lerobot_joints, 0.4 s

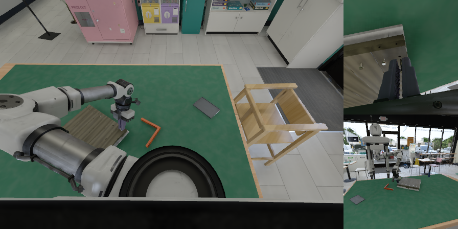R joints -73 103 122 108 86 85 0, 556 267 72, -41 24 -88, -50 -86 0, 6. Torso joints 683. Base. Camera 239 0 701, 53 0 -85, 1 -100 0
{"j1.pos": -73.4, "j2.pos": 103.2, "j3.pos": 121.8, "j4.pos": 108.2, "j5.pos": 86.3, "j6.pos": 84.5, "j7.pos": 0.2, "grip.pos": 5, "t1.pos": 683.3, "forward.pos": 0.0, "left.pos": 0.0, "turn_left.pos": 0.0}

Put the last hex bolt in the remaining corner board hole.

{"j1.pos": -73.3, "j2.pos": 103.1, "j3.pos": 122.2, "j4.pos": 108.3, "j5.pos": 86.9, "j6.pos": 84.4, "j7.pos": -0.2, "grip.pos": 0, "t1.pos": 683.3, "forward.pos": -0.1, "left.pos": 0.0, "turn_left.pos": 0.0}
